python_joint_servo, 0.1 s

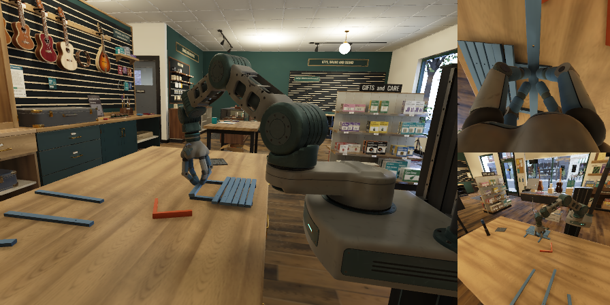R joints -10 50 53 72 12 62 -9, 536 -299 84, -16 1 -99, 73 -67 -13, 22, tips 0 -21 156, 20 0 156, 0 20 156, -21 0 156. Torso joints 592. Base. Camera 277 583 398, 16 -96 -21, -99 -17 4
arm.servo_j([-0.167, 0.880, 0.920, 1.254, 0.216, 1.090, -0.163])
arm.gripper.move(0.022)
arm.move_thumb(0.000, -0.021, 0.156)
arm.move_index(0.020, 0.000, 0.156)
arm.move_middle(0.000, 0.020, 0.156)
arm.move_ring(-0.021, 0.000, 0.156)
torso.move(0.592)
base.move(0.000, 0.000, 0.000)

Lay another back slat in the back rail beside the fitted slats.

arm.servo_j([-0.080, 0.832, 0.972, 1.196, 0.261, 1.093, -0.202])
arm.gripper.move(0.007)
arm.move_thumb(0.000, -0.010, 0.150)
arm.move_index(0.001, 0.000, 0.146)
arm.move_middle(0.000, 0.004, 0.147)
arm.move_ring(-0.003, 0.000, 0.147)
